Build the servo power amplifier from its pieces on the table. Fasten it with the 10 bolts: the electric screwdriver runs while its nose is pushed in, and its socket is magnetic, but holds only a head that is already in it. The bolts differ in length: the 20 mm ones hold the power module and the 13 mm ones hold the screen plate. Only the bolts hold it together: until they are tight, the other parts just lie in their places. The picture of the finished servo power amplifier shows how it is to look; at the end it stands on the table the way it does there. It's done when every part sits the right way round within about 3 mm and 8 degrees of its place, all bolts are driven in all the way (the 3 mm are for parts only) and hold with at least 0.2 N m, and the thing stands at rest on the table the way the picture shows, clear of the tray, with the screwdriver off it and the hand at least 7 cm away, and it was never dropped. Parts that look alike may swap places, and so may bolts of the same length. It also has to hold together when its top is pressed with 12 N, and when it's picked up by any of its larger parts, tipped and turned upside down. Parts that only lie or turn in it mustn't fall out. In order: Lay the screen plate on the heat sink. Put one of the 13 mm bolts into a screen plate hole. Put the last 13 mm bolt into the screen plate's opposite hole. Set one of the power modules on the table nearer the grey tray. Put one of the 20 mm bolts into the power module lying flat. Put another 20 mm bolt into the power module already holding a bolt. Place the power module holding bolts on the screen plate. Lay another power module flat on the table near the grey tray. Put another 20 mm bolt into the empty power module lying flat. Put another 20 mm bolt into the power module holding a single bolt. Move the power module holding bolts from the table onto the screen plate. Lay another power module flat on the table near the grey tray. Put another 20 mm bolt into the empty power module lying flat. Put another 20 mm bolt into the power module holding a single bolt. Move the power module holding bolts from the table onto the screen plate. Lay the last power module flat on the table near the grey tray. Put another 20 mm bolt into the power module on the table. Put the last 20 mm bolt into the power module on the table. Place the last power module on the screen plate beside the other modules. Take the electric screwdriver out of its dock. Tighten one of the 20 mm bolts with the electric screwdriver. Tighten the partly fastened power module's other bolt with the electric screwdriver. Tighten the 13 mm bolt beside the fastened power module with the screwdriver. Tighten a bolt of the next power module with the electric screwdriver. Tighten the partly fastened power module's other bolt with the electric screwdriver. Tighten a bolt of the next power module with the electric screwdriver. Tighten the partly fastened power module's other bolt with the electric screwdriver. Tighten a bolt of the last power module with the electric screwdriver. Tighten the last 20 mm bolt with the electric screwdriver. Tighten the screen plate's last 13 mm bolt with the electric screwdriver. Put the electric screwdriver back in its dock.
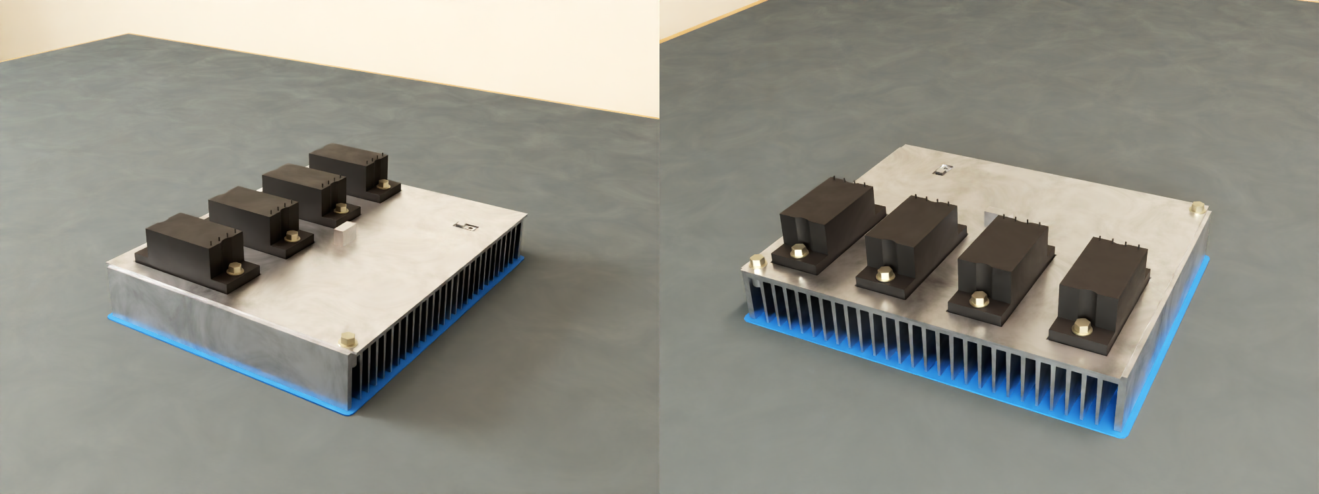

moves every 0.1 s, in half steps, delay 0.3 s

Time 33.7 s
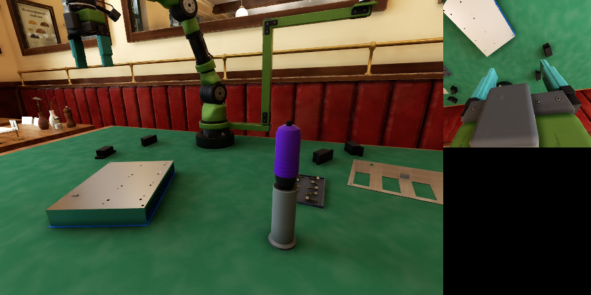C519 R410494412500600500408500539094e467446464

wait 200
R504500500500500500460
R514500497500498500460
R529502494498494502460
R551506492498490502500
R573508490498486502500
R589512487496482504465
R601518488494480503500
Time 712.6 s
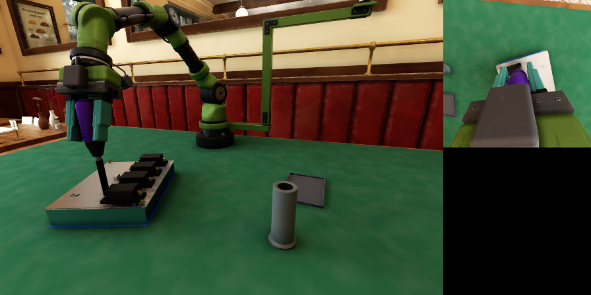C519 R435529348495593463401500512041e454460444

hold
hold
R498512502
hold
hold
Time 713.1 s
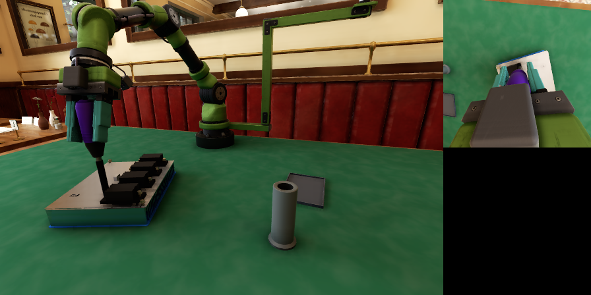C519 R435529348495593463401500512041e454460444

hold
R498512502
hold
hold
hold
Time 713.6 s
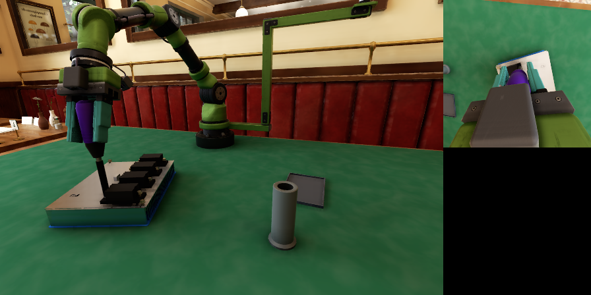C519 R435530348495593462401500512041e454460444

hold
hold
hold
hold
hold
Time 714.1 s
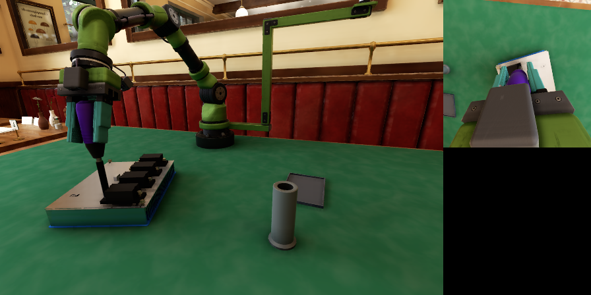C519 R435530348496593462401500512041e454460444

hold
hold
R498512502
hold
R498512502
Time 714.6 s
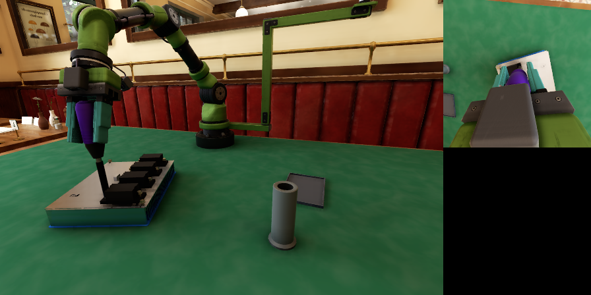C519 R435530348496593462401500512041e454460444

hold
hold
hold
hold
hold
hold
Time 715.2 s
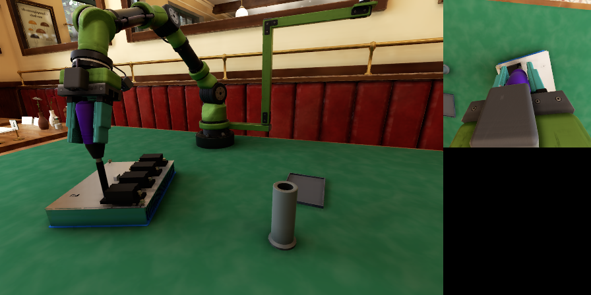C519 R435530348495593462401500512041e454460444

hold
hold
hold
hold
hold
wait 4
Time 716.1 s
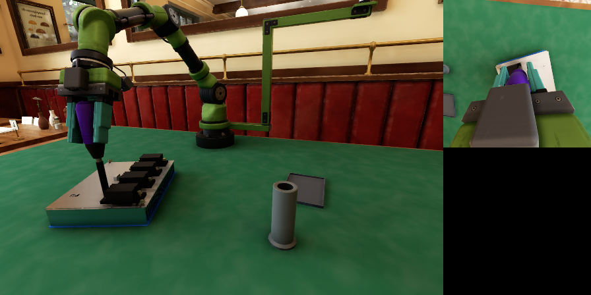C519 R435530348495593462401500512041e454460444

hold
hold
hold
hold
hold
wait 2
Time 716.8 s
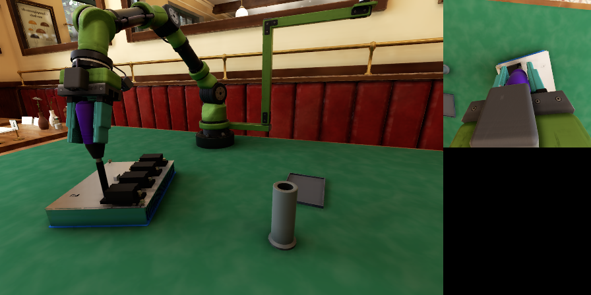C519 R435530348495593462401500512041e454460444

hold
hold
hold
hold
hold
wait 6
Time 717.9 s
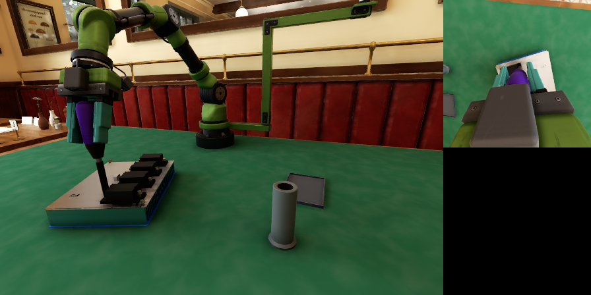C519 R435530348495593462401500512041e454460444

hold
hold
hold
hold
hold
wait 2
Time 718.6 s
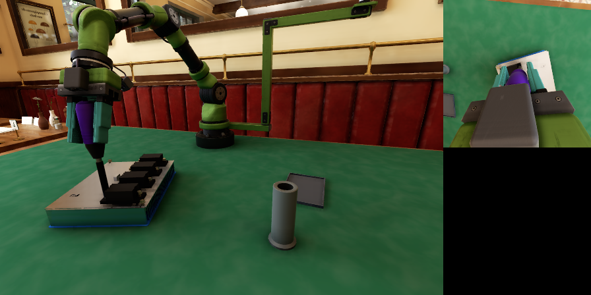C519 R435530348495593462401500512041e454460444

hold
hold
hold
hold
hold
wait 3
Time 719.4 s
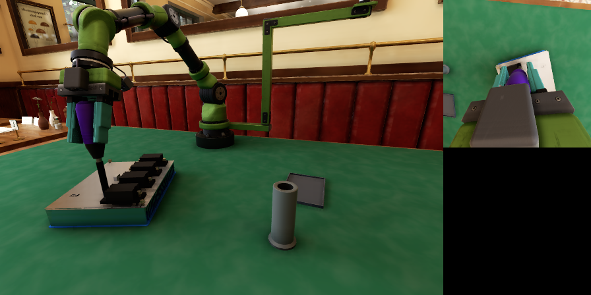C519 R435530348495593462401500512041e454460444

hold
hold
hold
hold
hold
hold
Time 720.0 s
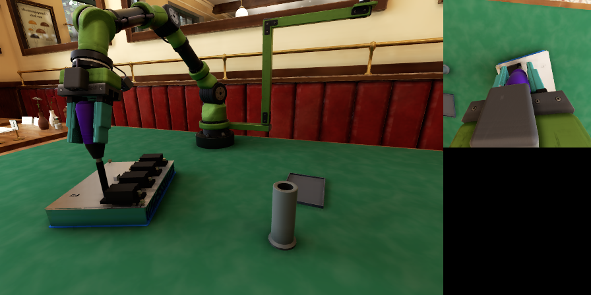C519 R435530348495593462401500512041e454460444

hold
hold
hold
hold
hold
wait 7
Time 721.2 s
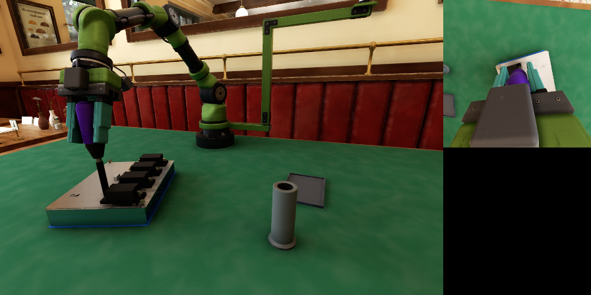C519 R435530348495593462401500512041e454460444

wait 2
R498508502
R498502502
R498492502
R498484502
R496472500
R498458500
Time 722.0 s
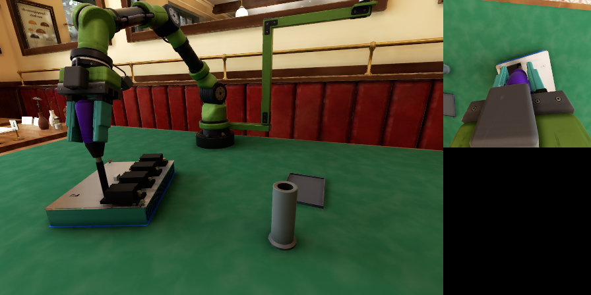C519 R435529348495593462401500512041e454460444

R510462499
R522468500
R542478501
R558490501
R564498497
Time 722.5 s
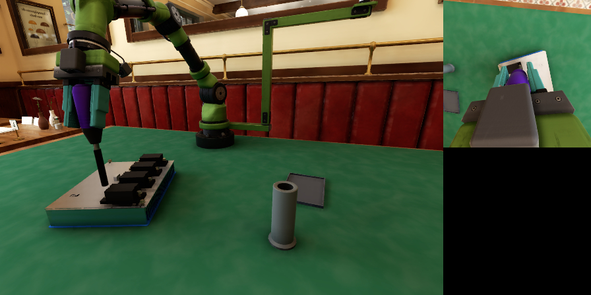C519 R436522348495593463401499512041e456459444

R560502497
R542508499
R524514500
R510518501
R504518500
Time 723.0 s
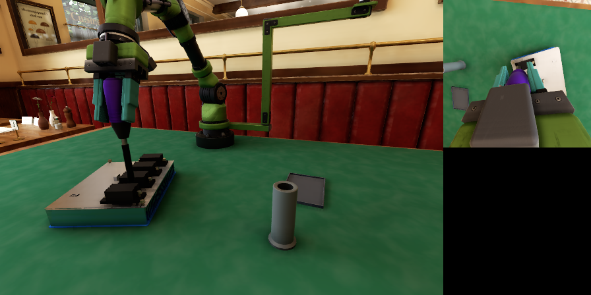C519 R451520348495593463401499512041e462456445

R500514502
R498506502
hold
hold
hold
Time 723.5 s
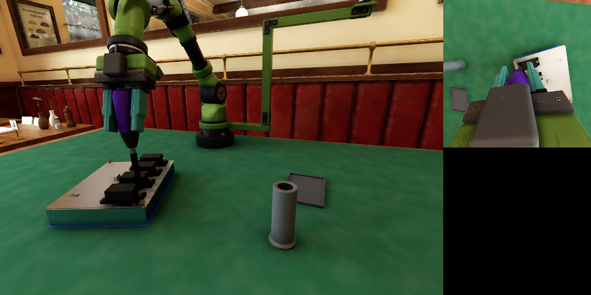C519 R453525348495593463401499512041e463456445

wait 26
R500500500
R500502502
R500502502
R498502502
R500504500
R500504500
R500504500
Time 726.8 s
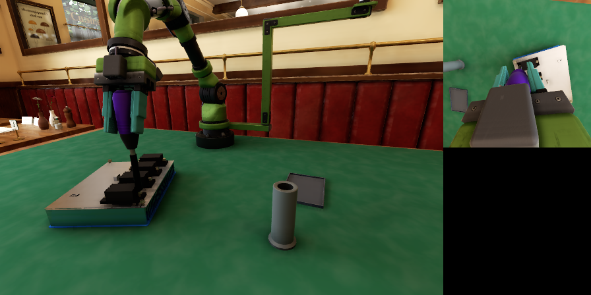C519 R453526348495593463401499512041e463456445

R500506500
R500508502
R500510502
hold
R500508500
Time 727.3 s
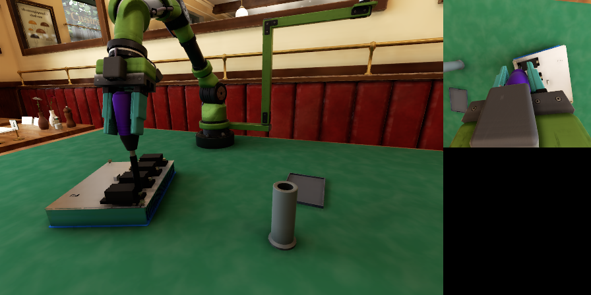C519 R453526348495593463401499512041e463456445

hold
R498510500
hold
R500508502
hold
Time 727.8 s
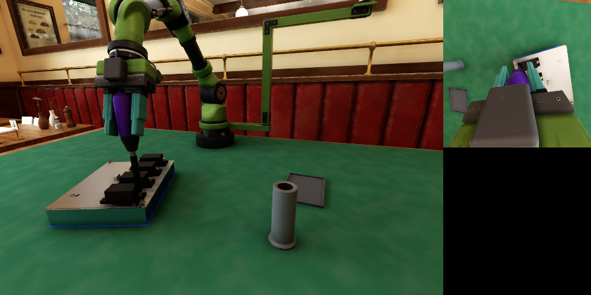C519 R453527348495592462401499512041e463456445

hold
hold
hold
hold
R500502498
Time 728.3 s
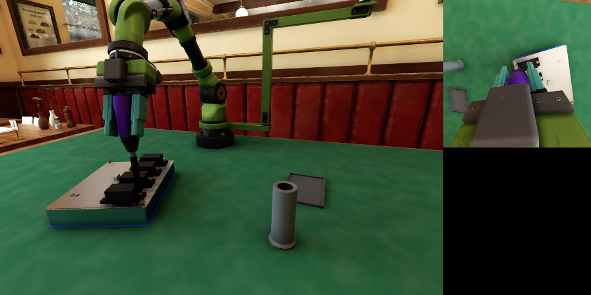C519 R453527348495593462401499511041e463456445

hold
R498504496
R498504496
R500502496
R504502496
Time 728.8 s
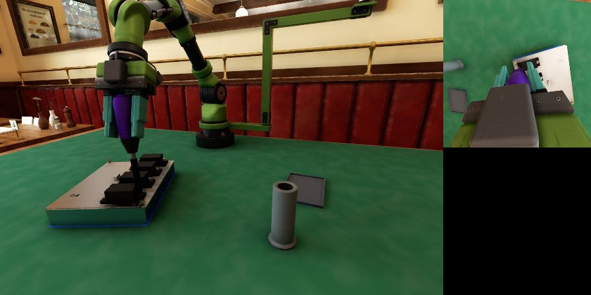C519 R453528348495593463401499512041e462456444

R504502498e494500503
R506502502
R504502504
R504502504
R502502506
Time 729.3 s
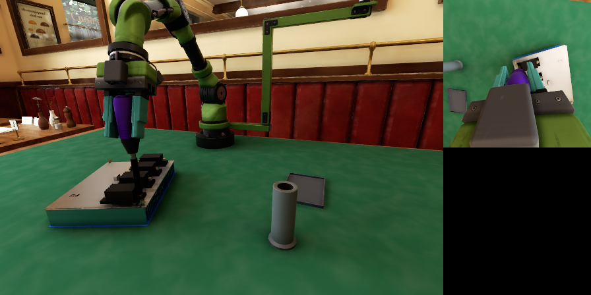C519 R453528347494593464401498512041e462457444

R500504506
R498504506
R496502506
R494504503
R494504502
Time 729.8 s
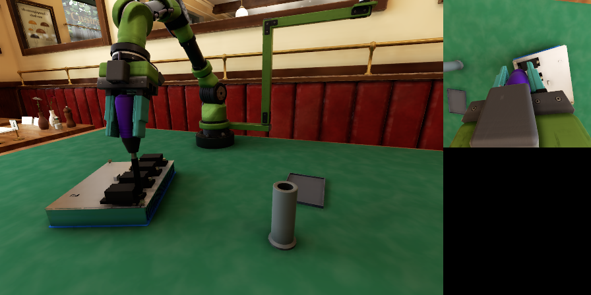C519 R453528348494592461401499512041e462456446

R492502499
R492502499
R492502497
R494502496
R496502498
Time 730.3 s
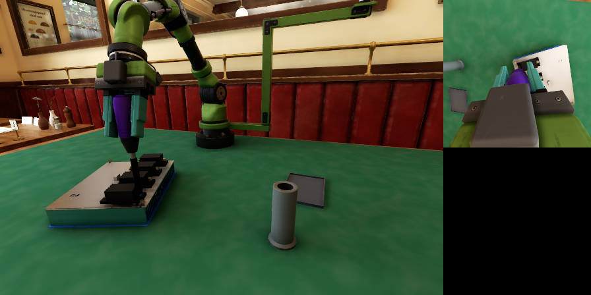C519 R453528348496592462401500512041e461456445

R498502500
R500502502
R500502502
R500502502
hold
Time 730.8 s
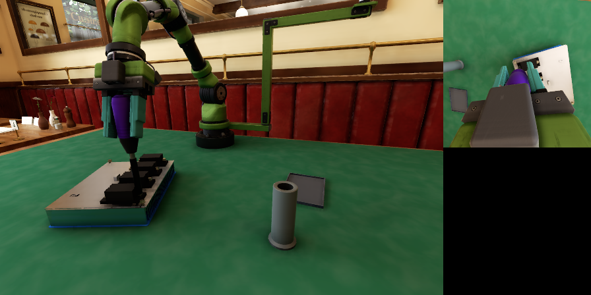C519 R453528348496593463401501512041e461457445

hold
hold
hold
hold
hold
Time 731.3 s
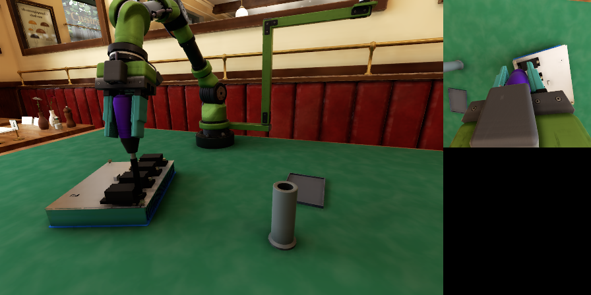C519 R453528348495593462401500512041e461456445

hold
R498504500
R498506500
R500506500
R500508500
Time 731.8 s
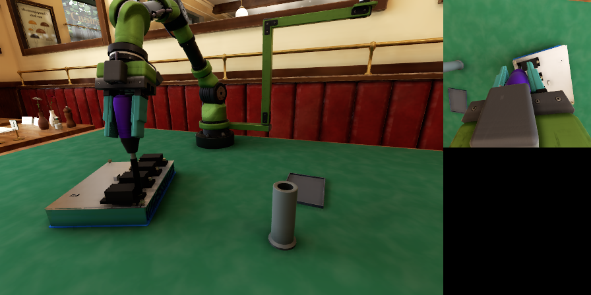C519 R453528348495593462401500512041e461456445

R500508500
R500508500
R500508500
R498510500
hold
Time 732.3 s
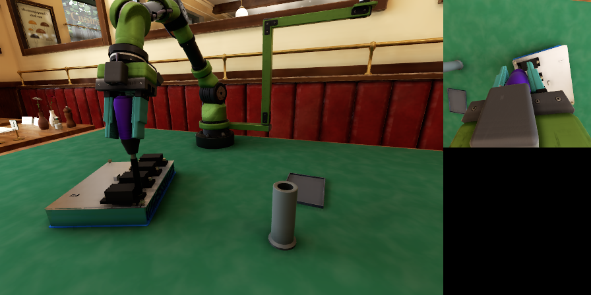C519 R453528348495593463401499512041e462456445

hold
R498508500
hold
R498508500
R498508500
